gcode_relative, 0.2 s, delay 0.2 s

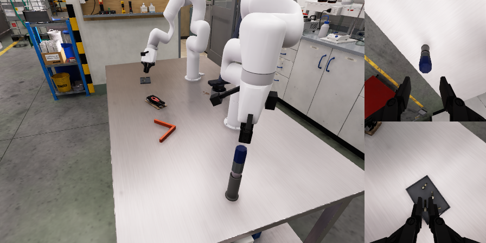R 403 -414 85, 39 44 -81, 75 -67 0, 11. L 303 728 296, 0 0 -100, -58 -82 0, 54. Camera 621 1123 645, -26 -79 -56, -95 31 0

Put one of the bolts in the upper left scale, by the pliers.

T1 G91 G1 X11.3 Y30.0 Z7.0 A-1.4 B3.7 C7.5 S0.2
